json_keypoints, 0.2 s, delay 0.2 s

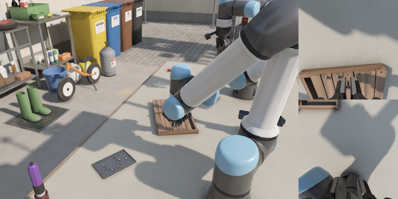R 220 -330 1023, -1 0 -100, 45 -89 0, 30. L 327 130 834, 10 -23 -97, 93 36 1, 6. Camera 73 1046 1454, 34 -82 -47, -93 -38 -2
{"right": {"points": [220.3, -330.7, 1143.0, 208.4, -308.1, 1023.2, 230.7, -352.8, 1022.9]}, "left": {"points": [315.3, 157.2, 950.0, 339.6, 134.8, 833.9, 315.1, 125.3, 833.6]}}

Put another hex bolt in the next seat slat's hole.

{"right": {"points": [220.3, -330.9, 1143.0, 208.3, -308.2, 1023.1, 230.6, -353.0, 1022.9]}, "left": {"points": [315.4, 157.5, 947.4, 339.3, 134.7, 831.3, 315.5, 125.5, 831.1]}}
